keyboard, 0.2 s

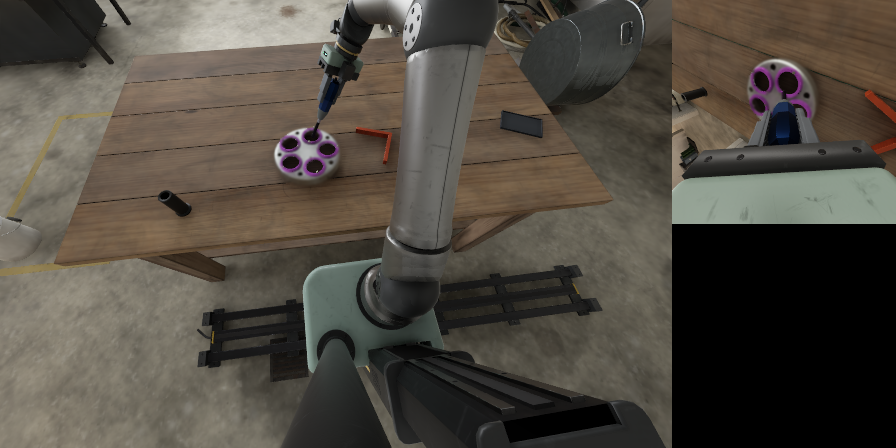R -26 459 611, -41 89 -21, 79 46 41, 33. Base. Camera 631, 0 91 40, 100 0 0

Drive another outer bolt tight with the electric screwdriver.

> a16 r10 w10 i4 l8 x10
